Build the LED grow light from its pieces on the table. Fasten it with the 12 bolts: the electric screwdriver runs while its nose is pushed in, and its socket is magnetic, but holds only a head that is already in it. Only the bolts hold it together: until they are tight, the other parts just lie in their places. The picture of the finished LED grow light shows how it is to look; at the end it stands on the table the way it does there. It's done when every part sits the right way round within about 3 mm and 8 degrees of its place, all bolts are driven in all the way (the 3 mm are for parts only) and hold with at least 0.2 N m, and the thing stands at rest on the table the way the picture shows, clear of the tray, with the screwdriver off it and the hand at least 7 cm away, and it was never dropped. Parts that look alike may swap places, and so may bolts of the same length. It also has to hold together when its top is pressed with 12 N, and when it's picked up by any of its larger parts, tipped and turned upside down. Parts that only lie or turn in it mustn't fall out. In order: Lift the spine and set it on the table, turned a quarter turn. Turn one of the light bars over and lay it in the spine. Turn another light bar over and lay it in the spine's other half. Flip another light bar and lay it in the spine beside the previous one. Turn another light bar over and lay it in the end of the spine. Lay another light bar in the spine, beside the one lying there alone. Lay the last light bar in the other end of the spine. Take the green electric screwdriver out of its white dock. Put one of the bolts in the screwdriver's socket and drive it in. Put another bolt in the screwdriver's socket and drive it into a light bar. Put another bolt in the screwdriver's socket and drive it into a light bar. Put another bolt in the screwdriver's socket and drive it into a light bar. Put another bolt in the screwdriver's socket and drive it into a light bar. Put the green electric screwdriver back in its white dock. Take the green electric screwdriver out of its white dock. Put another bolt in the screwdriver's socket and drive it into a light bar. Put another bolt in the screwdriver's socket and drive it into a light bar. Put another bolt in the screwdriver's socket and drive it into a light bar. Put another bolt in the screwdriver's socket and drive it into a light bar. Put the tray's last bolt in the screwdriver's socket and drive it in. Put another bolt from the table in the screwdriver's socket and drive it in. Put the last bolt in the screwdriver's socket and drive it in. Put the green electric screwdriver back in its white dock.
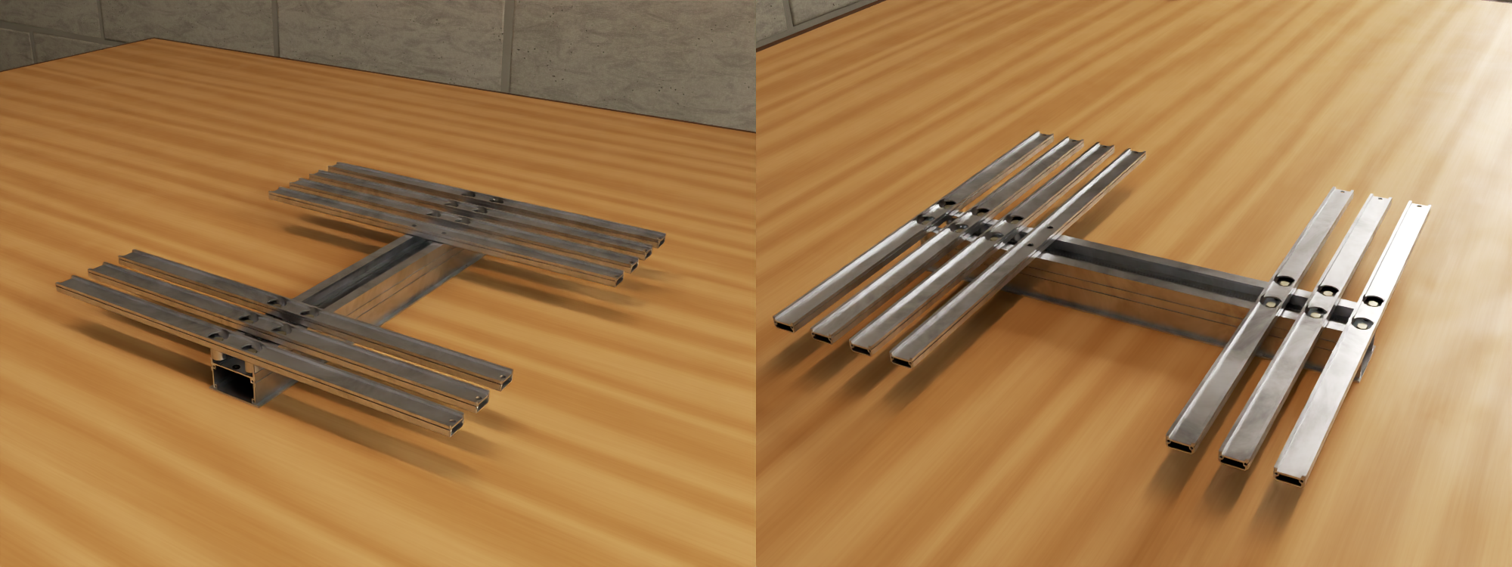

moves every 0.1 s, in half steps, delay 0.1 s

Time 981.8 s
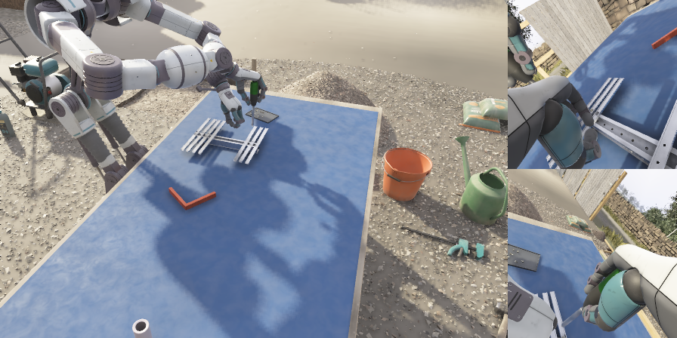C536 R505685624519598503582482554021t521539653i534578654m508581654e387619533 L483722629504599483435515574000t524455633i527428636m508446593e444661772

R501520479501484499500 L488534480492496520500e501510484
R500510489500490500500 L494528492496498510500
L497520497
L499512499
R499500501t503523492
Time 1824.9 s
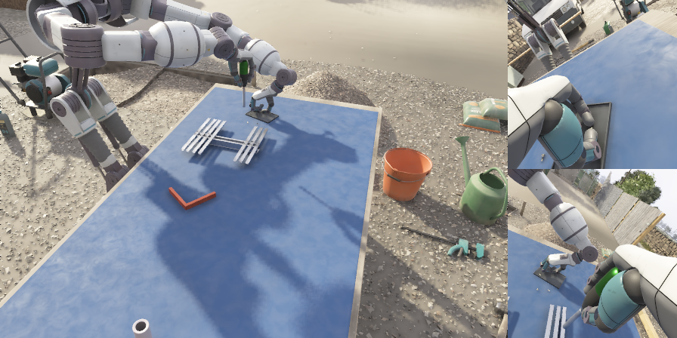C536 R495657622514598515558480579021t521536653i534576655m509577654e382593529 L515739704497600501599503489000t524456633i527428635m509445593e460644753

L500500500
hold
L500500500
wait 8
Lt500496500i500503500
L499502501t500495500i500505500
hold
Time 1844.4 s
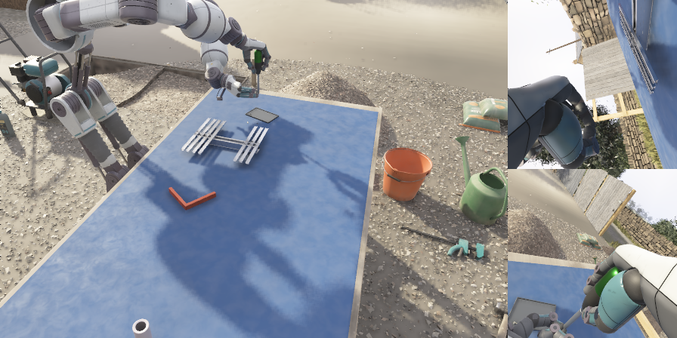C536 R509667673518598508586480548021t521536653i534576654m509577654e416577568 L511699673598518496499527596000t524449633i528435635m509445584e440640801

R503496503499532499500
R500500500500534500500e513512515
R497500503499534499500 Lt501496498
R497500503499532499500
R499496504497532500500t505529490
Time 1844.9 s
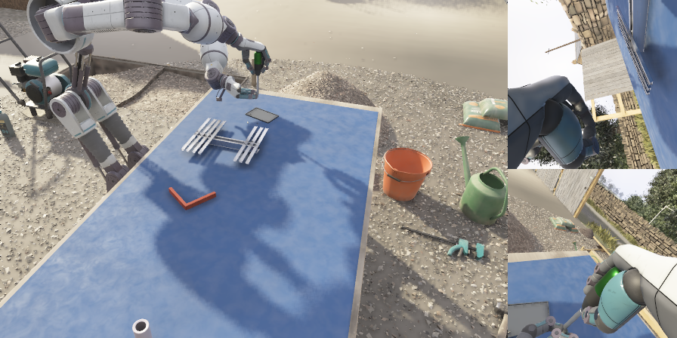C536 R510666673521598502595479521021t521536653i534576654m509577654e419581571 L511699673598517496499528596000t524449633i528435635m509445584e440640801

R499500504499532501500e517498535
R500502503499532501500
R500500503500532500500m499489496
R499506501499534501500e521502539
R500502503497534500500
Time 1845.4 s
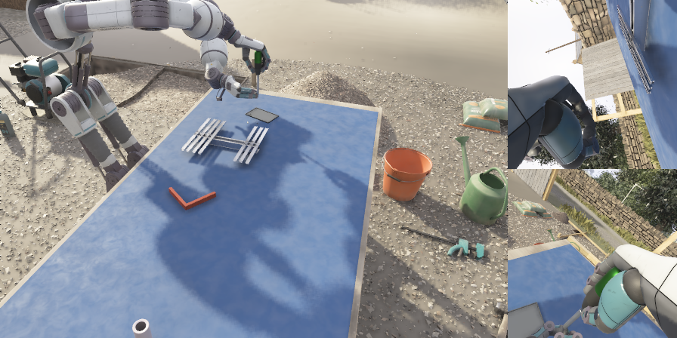C536 R510667674520598498598480497021t521536653i534576654m509577654e423581578 L511699673598518496499527596000t524449633i528435635m509445584e440640800

R500498503497528500500
hold
R497496500
R499494499
R500490500
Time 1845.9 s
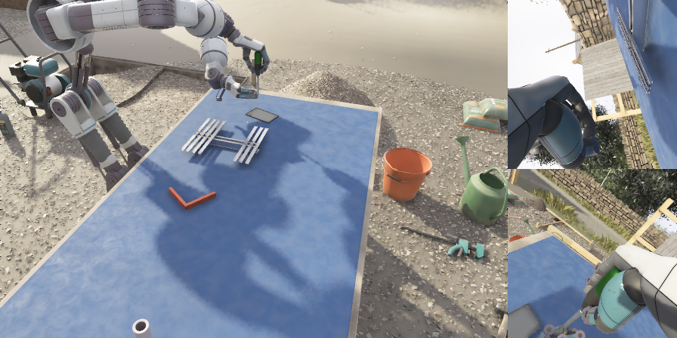C536 R510666674520598494596479482020t521536653i534576654m508577654e425581583 L511699673598517496499527596000t524449633i528435635m509445584e440640801

R500488500
R499484501
R499476501e496482502
R500472500
R500474500
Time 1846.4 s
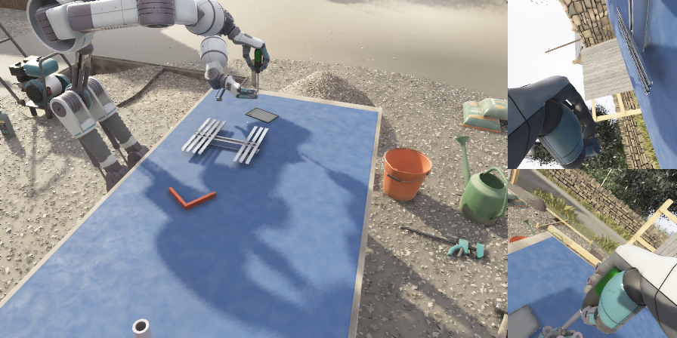C536 R510662674520598493596480482020t521536653i534576654m508577654e424578583 L511699673598517496499528596000t524449633i528435635m509445584e440639801

R499486499
hold
R500496500
R500496500
hold
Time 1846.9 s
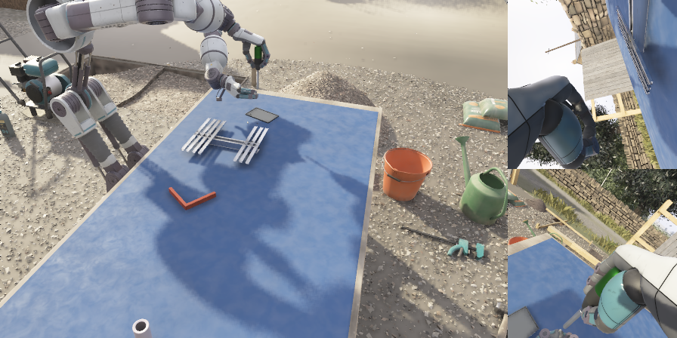C536 R510660674519598493596480482020t521536653i534576654m508577654e424577583 L511699673598518496499527596000t524449633i528435635m509445584e440640801

hold
hold
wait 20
R499500501
R499504501
R497512500
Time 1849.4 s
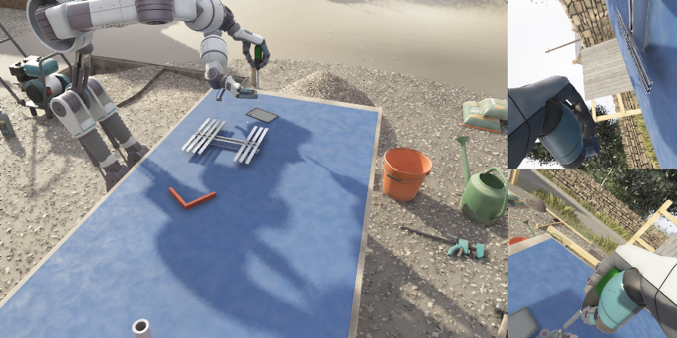C536 R510660674520598493596480482020t521536653i534576654m508577654e424578583 L511699673598517496499527596000t524449633i528435635m509445584e440640801

R499520499e503508500
R499524499503500500500
R499520501
R500510500
R500506500
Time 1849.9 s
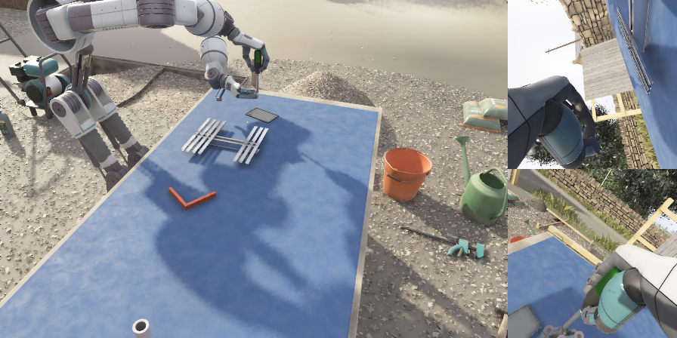C536 R510665674520598495596480482020t521536653i534576654m508577654e425580582 L511699673598517496499528596000t524449633i528435635m509445584e440640801

hold
hold
hold
Lt501495497
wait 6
R500500500
hold
hold
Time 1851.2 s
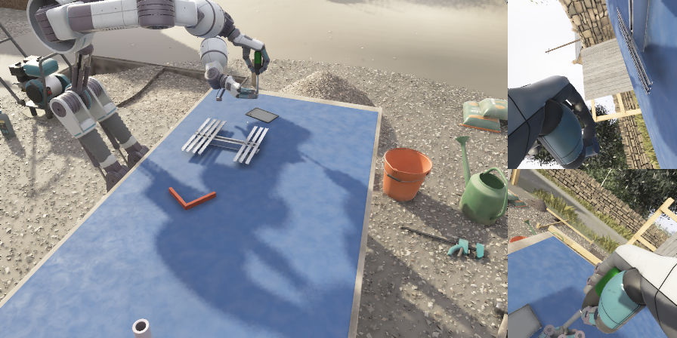C536 R510666674520598495596480482020t521536653i534576654m508577654e425581582 L511699673598517496499528596000t524449633i528435635m509445584e440640801

R500500500
hold
R499500499
hold
hold
R500500500
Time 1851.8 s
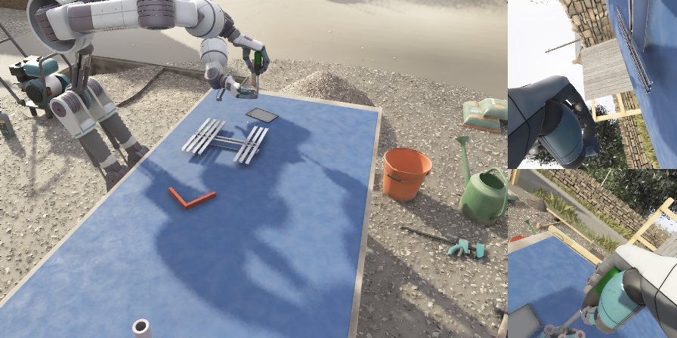C536 R510666674520598495596480482020t521536653i534576654m508577654e425581582 L511699673598517496499527596000t524449633i528435635m509445584e440640801

hold
hold
R500498500
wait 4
Ri496484494
hold
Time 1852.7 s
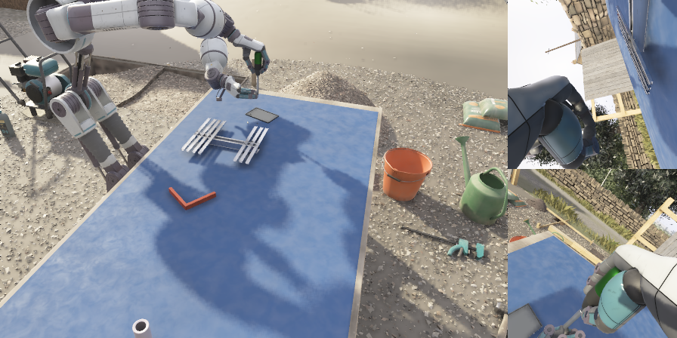C536 R510666674519598495596480482020t521536653i534576654m508577654e425582582 L511699673598517496499527596000t524449633i528435635m509445584e440640801

Rt504529490
hold
Rt504530490
hold
R500500500500494500500
R499500499500482500500
R499500499500472500500
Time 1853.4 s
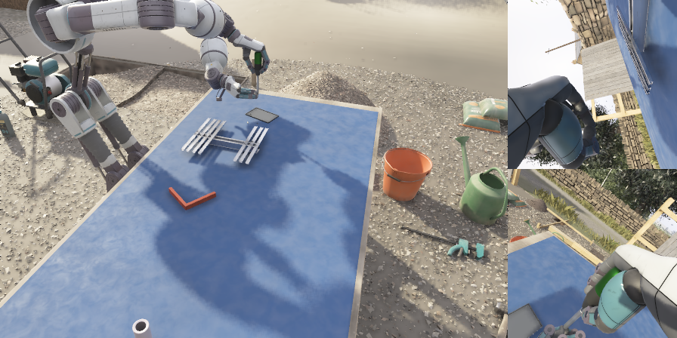C536 R510667674520598495597480487021t521536653i533576655m508577654e424582581 L511699673598518496499528596000t524449633i528435635m509445584e440640801

R497498497500468500500
R498498496500468500500e482498467
R500498497500468500500
R500498497500466500500
R499502499500466500500e485500469
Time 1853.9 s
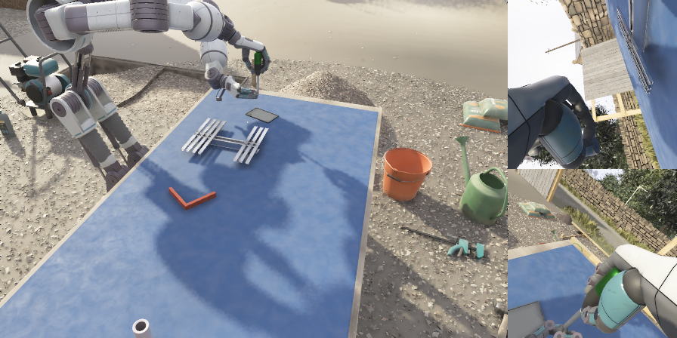C536 R510666673520598500597480511021t521536653i533576655m508577654e420582573 L511699673598517496499528596000t524449633i528435635m509445584e440640801

R500498497501466501500t503529490
R500498497501468501500 Lt501496498i501503498
R503494497501468499500e484486482
R500500497500466500500
R500500497500466500500
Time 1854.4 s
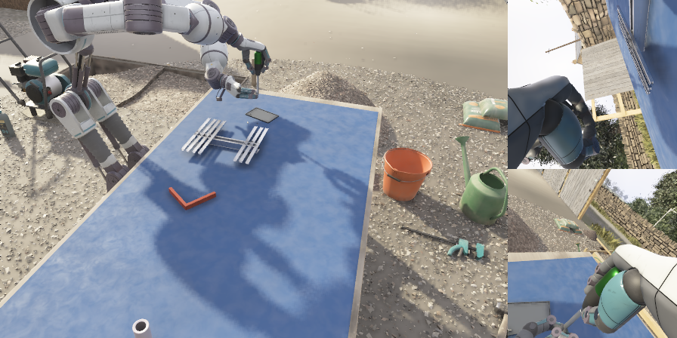C536 R510667673520598506590480538021t521536653i533576654m508577654e417579568 L512699673598517496499527596000t524449633i528435635m509445584e440639801

R499506499501466501500
R501500499501466501500
R500496497500468500500 Li500503499
R500498497500468500500e497476509
R500498497500470500500e500512492
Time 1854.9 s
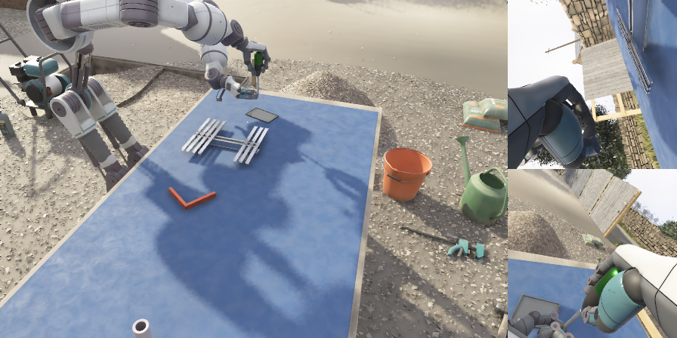C536 R510667673517598511575480563021t521536653i533576655m508577654e415573569 L511699673598517496499527596000t524449633i528435635m509445584e440640800

R503498497500470500500
R501504499500468500500e500598459
R506492497501468499500
R500498494501468501500
R497508497501466501500
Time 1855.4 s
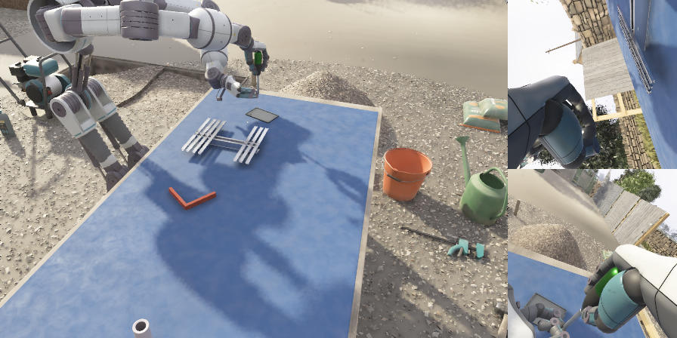C536 R510666673514598515556480581021t521536653i533576655m508577654e415593562 L512698673598517496499528596000t524449634i528435635m509445584e440640801

R503498500500466500500
R503496500500466500500
R500498500500468500500e512552514
R501500499500468500500
R501498499500468500500
